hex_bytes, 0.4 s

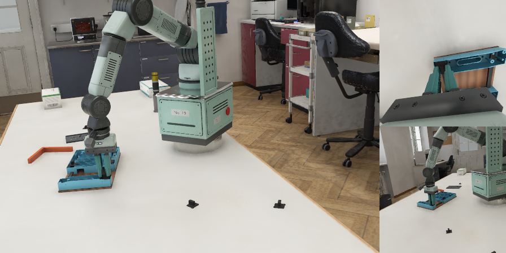R -312 536 1274, 0 100 0, -100 0 -6, 15. Camera 1347, -2 30 95, 100 6 0

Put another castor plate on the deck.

81D7DA7888008017E3D83
